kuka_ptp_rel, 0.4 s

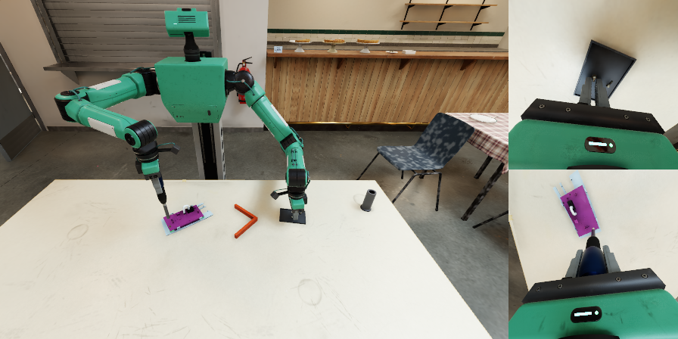R joints 91 18 -93 81 -87 86 -50, 648 -32 988, -2 3 -100, 93 37 0, 37. L joints 23 41 -14 85 38 -101 100, 576 492 777, -1 9 -100, -100 -5 0, 8. Torso joints 648. Base. Camera 1297 309 1510, -83 0 -56, -1 100 1

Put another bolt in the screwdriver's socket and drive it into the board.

R: GRIP(0.2)
L: PTP_REL {A1 0.06, A2 -0.02, A3 0.01, A4 -0.08, A5 0.06, A6 -0.12, A7 0.00}
L: GRIP(0.0)
